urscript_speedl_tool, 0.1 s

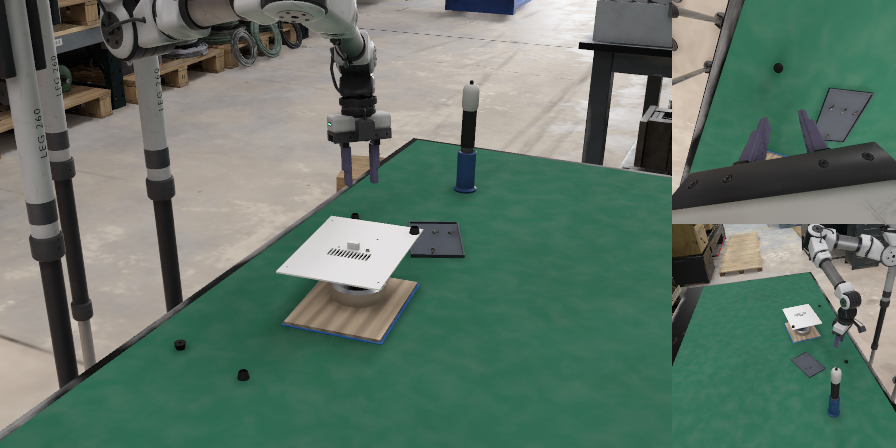R 42 567 1505, 4 99 -15, 95 1 30, 40. Base. Camera 670, 0 40 92, 100 1 0

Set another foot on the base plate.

speedl(in_tool([0.138, 0.004, 0.092, -0.01, -0.64, -0.06]), a=5)
rq_move(162)
set_base([0.000, 0.000, 0.00])
